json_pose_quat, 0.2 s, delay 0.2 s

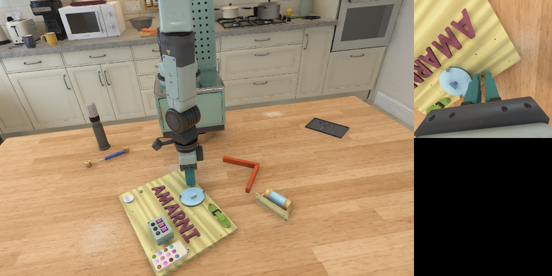R 332 -37 33, 1 -1 -100, -100 3 -1, 14. Camera 945 -31 575, -84 8 -54, 13 99 -7
{"arm": {"position": [0.332, -0.037, 0.033], "rotation": [0.002, 0.695, -0.719, 0.006], "gripper": 0.014}}

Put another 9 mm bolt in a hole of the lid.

{"arm": {"position": [0.331, -0.034, 0.044], "rotation": [0.086, 0.690, -0.714, 0.074]}}
